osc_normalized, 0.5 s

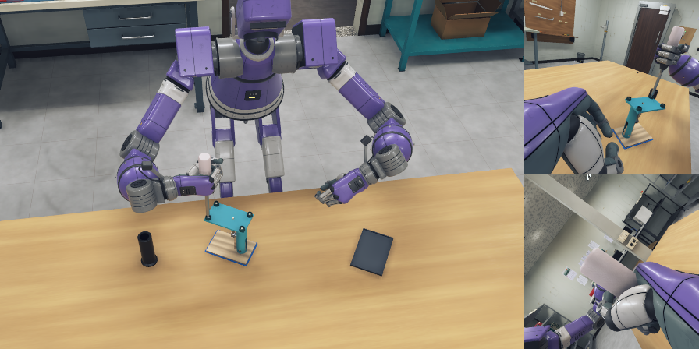R 448 -157 315, -75 66 3, 67 75 2, 0, tips 35 63 103, 20 37 69, 5 36 68, -9 33 63. L 490 119 191, -43 -59 -69, -76 65 -9, 2, tips 18 -34 106, 18 -59 108, 6 -43 74, -10 -40 66. Base. Camera 1502 -246 1362, -68 13 -72, 17 99 3

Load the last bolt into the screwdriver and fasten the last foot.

[-0.002, -0.003, -0.021, 0.000, 0.000, 0.000, 1.00, 0.000, 0.000, 0.000, 0.000, 0.000, 0.000, 0.000, 0.000, 0.000, -0.011, 0.000, -0.001, 0.000, 0.000, 0.000, 0.000, 0.000, 0.000, 0.95, 0.000, 0.000, 0.000, 0.000, 0.000, 0.000, 0.000, 0.000, 0.000, 0.000, 0.000, 0.000, 0.000, 0.000, 0.000]
